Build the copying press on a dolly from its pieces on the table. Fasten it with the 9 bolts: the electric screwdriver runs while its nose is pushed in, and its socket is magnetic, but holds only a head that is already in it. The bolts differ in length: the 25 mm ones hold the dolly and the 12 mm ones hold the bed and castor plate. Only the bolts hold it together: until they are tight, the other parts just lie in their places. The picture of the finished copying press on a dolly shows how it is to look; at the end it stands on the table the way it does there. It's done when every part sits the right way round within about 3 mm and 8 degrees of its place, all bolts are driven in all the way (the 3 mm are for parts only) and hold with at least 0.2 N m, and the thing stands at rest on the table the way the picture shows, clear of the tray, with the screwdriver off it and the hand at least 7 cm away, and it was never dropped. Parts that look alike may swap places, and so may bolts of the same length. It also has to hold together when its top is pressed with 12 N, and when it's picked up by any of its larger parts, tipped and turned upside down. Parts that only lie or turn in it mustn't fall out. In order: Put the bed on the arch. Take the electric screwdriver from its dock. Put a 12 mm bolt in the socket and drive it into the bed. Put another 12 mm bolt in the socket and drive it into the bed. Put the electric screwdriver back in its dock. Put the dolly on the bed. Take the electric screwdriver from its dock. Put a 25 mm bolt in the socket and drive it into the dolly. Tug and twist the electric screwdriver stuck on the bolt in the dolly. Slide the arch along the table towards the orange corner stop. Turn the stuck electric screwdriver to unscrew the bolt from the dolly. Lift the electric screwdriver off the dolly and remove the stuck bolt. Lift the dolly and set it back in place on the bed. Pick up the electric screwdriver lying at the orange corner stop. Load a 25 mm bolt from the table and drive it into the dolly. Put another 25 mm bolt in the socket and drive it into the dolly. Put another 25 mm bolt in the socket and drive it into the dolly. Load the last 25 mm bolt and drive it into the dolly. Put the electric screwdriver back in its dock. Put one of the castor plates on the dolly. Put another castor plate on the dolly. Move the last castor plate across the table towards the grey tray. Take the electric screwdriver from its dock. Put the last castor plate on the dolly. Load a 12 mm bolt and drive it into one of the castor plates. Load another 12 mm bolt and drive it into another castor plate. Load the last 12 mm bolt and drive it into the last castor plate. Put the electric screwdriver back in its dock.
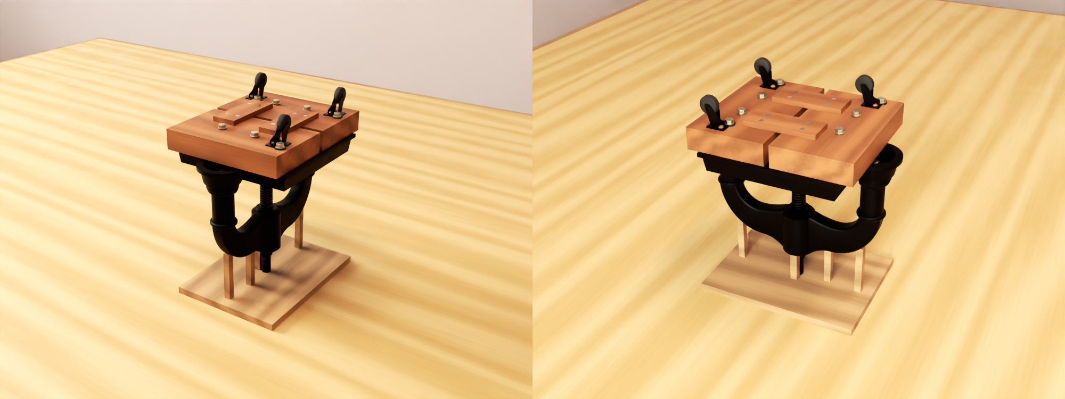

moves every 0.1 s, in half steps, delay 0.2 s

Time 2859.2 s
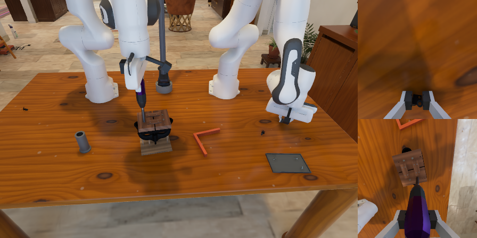C539 R469587405500600500497500400032e404499500 L634662449500600499413500548015e588514473

hold
hold
hold
hold
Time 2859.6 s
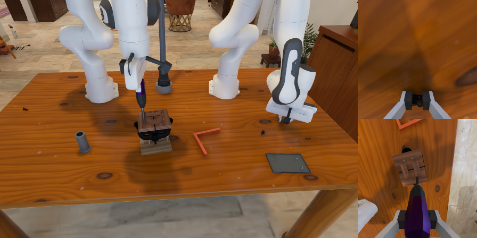C539 R469587405500600500497500400032e404499500 L634662449500600499413500548015e588514473

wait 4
R499506501
hold
R500506500
hold
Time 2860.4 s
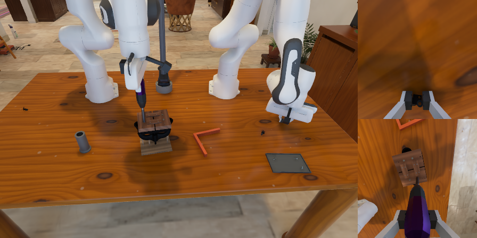C539 R469587405501600499497499400032e404499500 L634662449500600499413500548015e588514473

R500506500
hold
R499508501
hold
